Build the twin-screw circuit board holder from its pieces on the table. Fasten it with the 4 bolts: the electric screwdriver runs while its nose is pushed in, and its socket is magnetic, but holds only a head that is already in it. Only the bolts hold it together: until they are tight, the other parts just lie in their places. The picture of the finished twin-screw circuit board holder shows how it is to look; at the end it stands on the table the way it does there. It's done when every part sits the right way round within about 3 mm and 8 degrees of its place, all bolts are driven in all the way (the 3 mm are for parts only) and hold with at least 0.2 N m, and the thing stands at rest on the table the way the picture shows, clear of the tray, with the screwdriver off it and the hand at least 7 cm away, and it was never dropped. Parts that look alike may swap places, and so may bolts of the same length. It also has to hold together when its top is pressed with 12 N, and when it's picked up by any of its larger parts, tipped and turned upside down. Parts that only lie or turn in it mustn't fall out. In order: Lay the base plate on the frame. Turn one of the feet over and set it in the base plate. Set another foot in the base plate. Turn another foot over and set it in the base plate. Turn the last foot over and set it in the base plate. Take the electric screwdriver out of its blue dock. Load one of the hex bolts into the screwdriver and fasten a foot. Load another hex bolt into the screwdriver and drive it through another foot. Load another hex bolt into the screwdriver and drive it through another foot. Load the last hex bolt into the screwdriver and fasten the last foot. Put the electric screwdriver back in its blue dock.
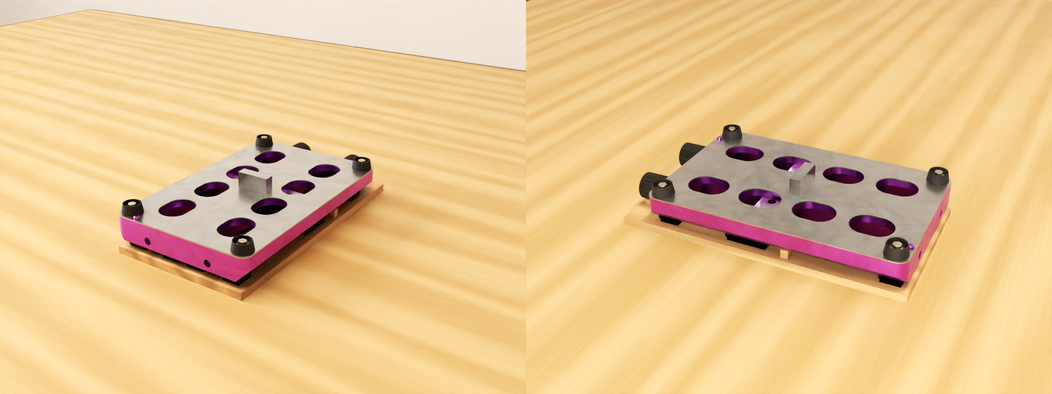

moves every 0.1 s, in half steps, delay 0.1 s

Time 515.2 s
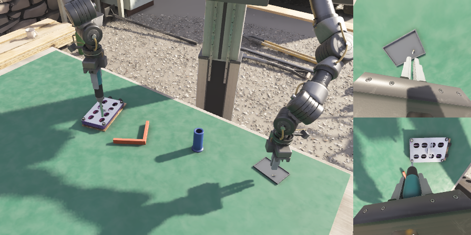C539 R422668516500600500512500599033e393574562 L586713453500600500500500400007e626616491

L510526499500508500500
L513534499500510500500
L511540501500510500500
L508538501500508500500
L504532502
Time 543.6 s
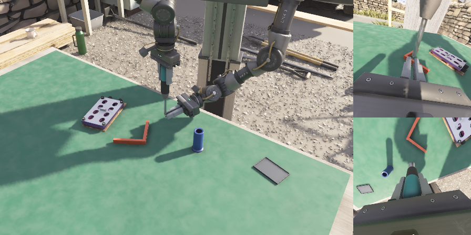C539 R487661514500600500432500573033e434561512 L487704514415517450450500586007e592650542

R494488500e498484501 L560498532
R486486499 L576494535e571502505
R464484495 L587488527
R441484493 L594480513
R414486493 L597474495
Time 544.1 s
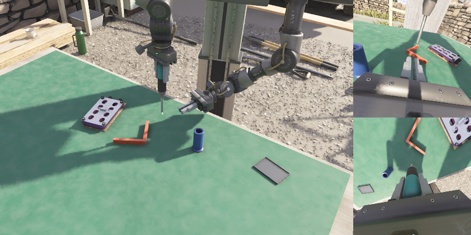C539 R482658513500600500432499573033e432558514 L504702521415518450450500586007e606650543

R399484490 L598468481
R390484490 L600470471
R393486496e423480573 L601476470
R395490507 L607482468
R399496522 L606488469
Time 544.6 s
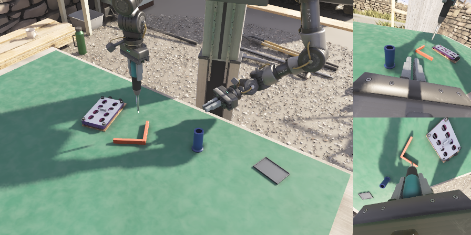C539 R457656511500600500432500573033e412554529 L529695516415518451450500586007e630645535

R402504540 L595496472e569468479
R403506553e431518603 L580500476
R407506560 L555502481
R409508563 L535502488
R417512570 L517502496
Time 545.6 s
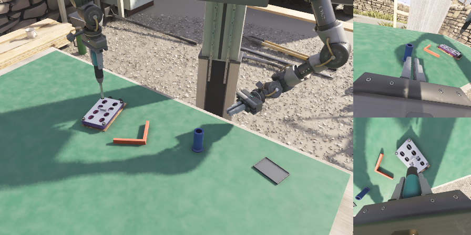C539 R417662542500600500432500573033e386560580 L550695510415517450450500586007e648637531

R477524595
R483520581
R490514559
R493508538
R497504518
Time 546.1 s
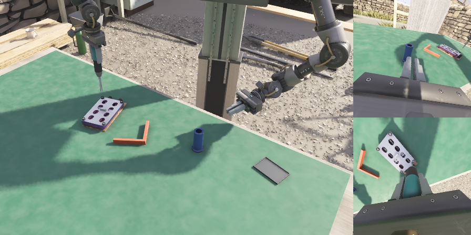C539 R413667563500600500432500573033e385563605 L549695510415517450450500586007e648637531

R500500506
hold
hold
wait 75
R500504500
R500510500
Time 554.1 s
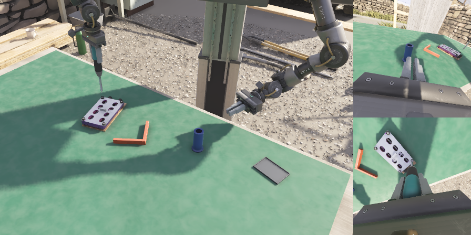C539 R412668563500600500432499573033e385563606 L549695510415517450450500586007e648637531

R500520500
R500526500
R500524500
R500518500
R502510499
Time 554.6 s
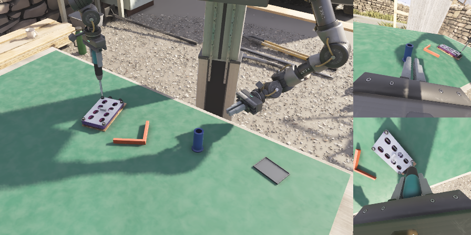C539 R412673563500600501432499573033e385565602 L549695510415517450450500586007e648637531

R503508500
hold
hold
R500502500
hold
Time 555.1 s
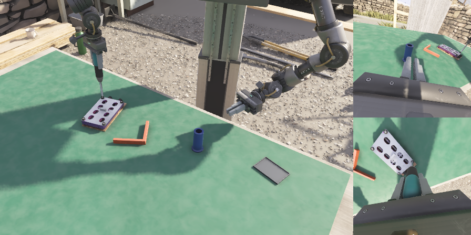C539 R412675563500600501432499573033e385565602 L550695510415517450450500586007e648637531

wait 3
R498498501
R498496501
R498494501
hold
R502498499
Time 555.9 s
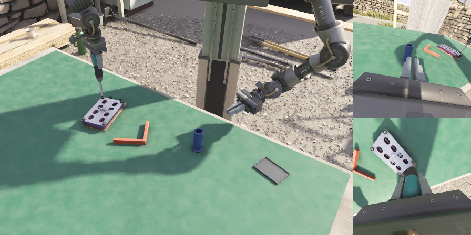C539 R412675563500600501432499573033e385565602 L549695510415517450450500586007e648637531

R502502499
R500504500
R500502500
hold
hold
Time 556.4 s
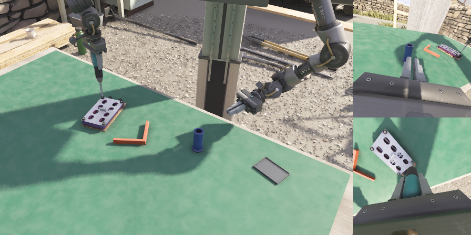C539 R412676563500600501432499573033e385566601 L549695510415517450450500586007e648637531

hold
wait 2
R503500500
hold
R501502502
R502500499
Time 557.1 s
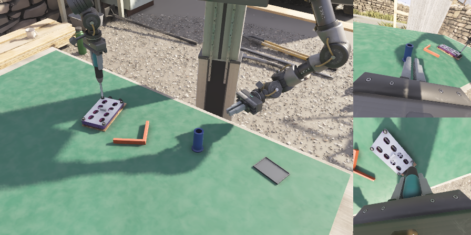C539 R412676563500600501432499573033e385566601 L549695510415517450450500586007e648637531

R503500497
R505498496
R503500497
R500500500
R497498505
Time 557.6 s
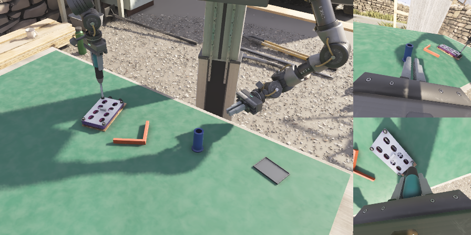C539 R413676563499600501432499573033e385566600 L549695510415517450450500586007e648637531

R495498507
hold
hold
R505498496
R508498493
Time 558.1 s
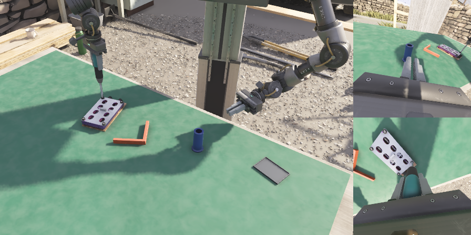C539 R412677564500600500432500573033e385566601 L550695510415517450450500586007e648637531

hold
R503500497
R498500501
R497500503
R497500503
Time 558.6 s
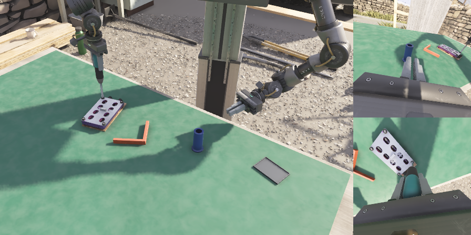C539 R413677563499600501432499573033e385566600 L550695510415517450450500586007e648637531

hold
hold
hold
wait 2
R500504500
hold
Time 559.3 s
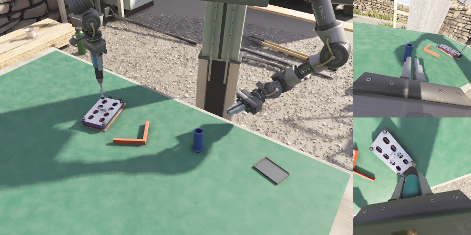C539 R412677563500600501432499573033e385566601 L550695510415517450450500586007e648637531

R500504500
R500504500
R500506500
hold
hold
R500506500
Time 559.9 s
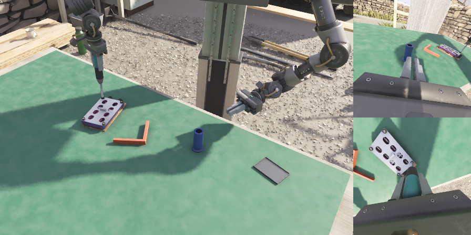C539 R412677563500600501432499573033e385566600 L550695510415517450450500586007e648637531

hold
hold
hold
hold
R500506500
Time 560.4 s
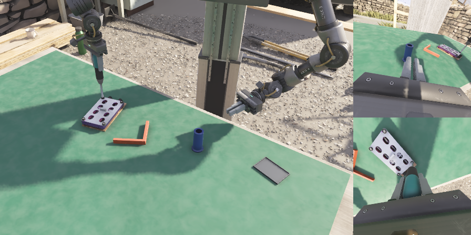C539 R412677563500600501432499573033e385566600 L550695510415517450450500586007e648637531

hold
hold
hold
hold
hold
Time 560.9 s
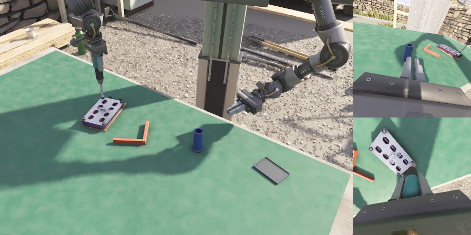C539 R412678563499600501432499573033e385566600 L550695510415517450450500586007e648637531

hold
hold
Re505530527
R500508500 L499502498
R498506501
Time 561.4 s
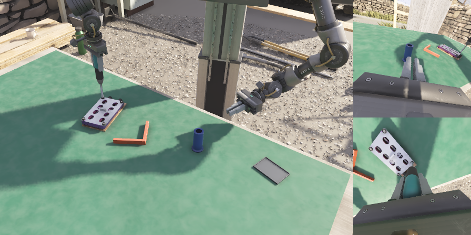C539 R413678563499600501432499573033e385568601 L550695510415517450450500586007e648637531

hold
hold
hold
R500506500 L500500500
R500508500
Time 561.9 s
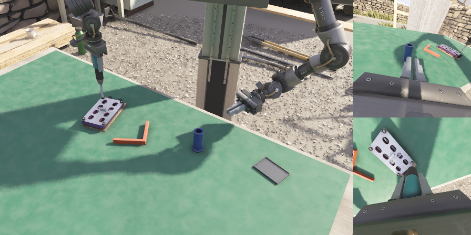C539 R412678563500600501432499573033e386570603 L550695510415517450450500586007e648638530

hold
hold
hold
hold
hold
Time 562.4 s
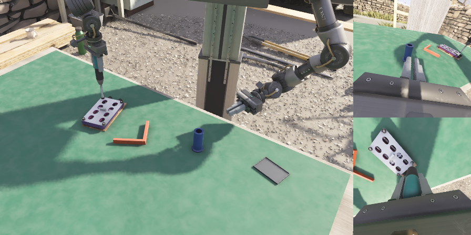C539 R412678563500600501432499573033e386570603 L550695510415517450450500586007e648638530

hold
R500506500
R500508500
hold
hold
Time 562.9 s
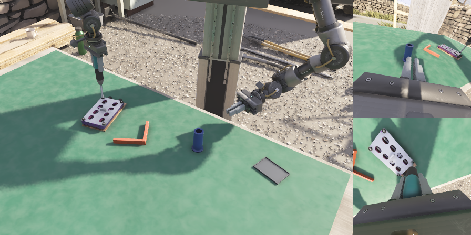C539 R412679563500600501432499573033e386571603 L550695510415517450450500586007e648638530

hold
hold
hold
hold
R498508501
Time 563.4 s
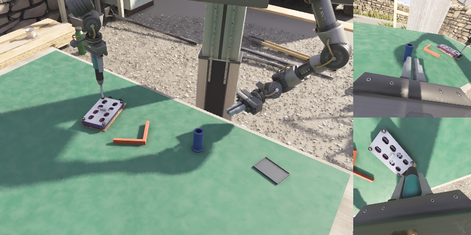C539 R412679563500600501432499573033e386571603 L550695510415517450450500586007e648638530

hold
R500506500
hold
hold
hold
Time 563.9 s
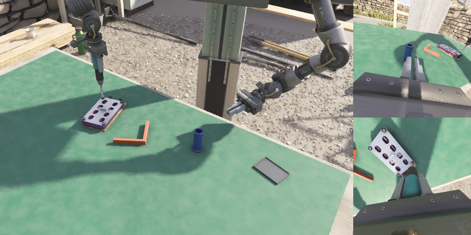C539 R412679563500600501431499573033e386571603 L550695510415517450450500586007e648638530

hold
hold
Re507528523
hold
R498504501
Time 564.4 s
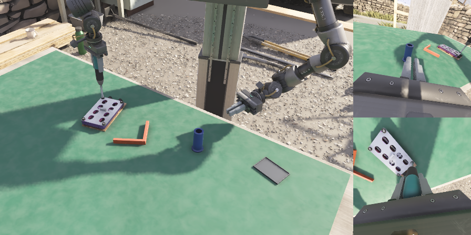C539 R413679563499600501432499573033e386571603 L550695510415517451450500586007e648638530

R498500501
R498496501
R500492500
R500484500
R500472500
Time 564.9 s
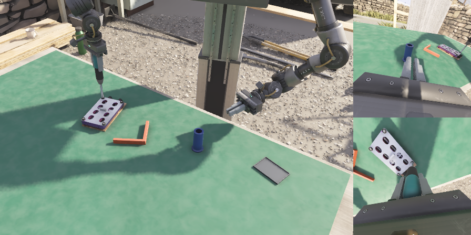C539 R412678563500600500432500573033e386573606 L550695510415517450450500586007e648638530

R500454500
R500452500
R500458500
R500474500
hold
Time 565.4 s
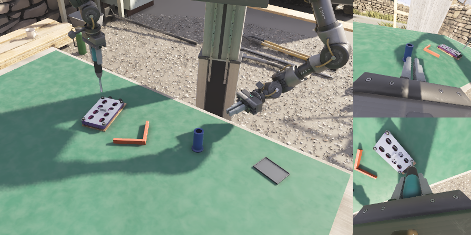C539 R412668564500600500432499573033e386568609 L550695510415517450450500586007e648638530

hold
hold
hold
hold
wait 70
R507496496
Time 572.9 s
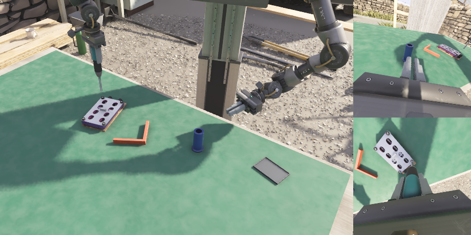C539 R412668563500600500432499573033e386568609 L549695510415517450450500586007e648638530

R516492491
R534488478
R552482465
R571478451
R582472442e505542400
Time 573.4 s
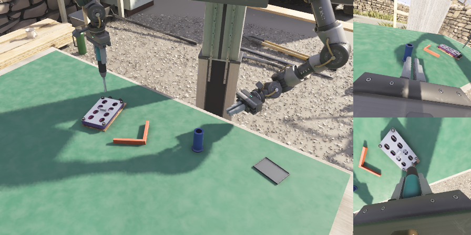C539 R419666559500600500432500573033e386572604 L549695510415517450450500586007e648638530

R591470437e510530375
R594470437e515512356
R594474437e526498347
R592476438e538482342
R595478436e552468341
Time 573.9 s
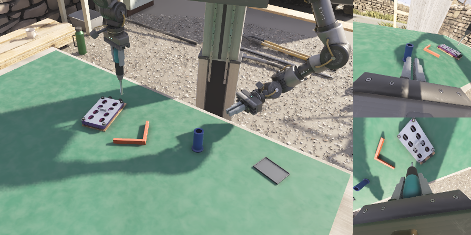C539 R441660543500600500432500573033e389578574 L549695510415517450450500586007e648638530

R594482437e564458346
R595486436e577448351
R594488437e589440361
R594486437e599432373
R594486437e604434391 Le500500500
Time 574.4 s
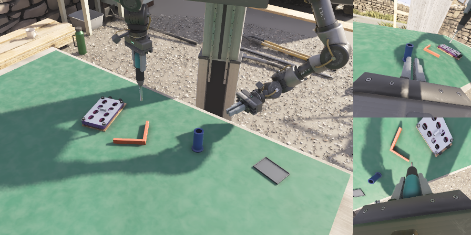C539 R464656528499600500432499573033e406568536 L549695509415517450450500586007e648638530

R594490437
R594486437e596476427
R593494440
R592494438
R594498437
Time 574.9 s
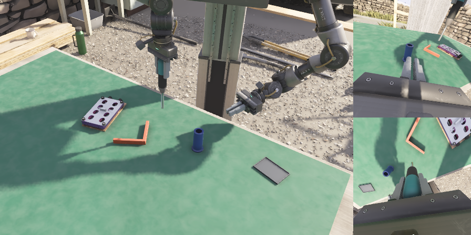C539 R489655511499600501432499573033e435559512 L549695510415517450450500586007e648638530

R595502436e595502457
R595506436
R594506434
R585508442
R574506448
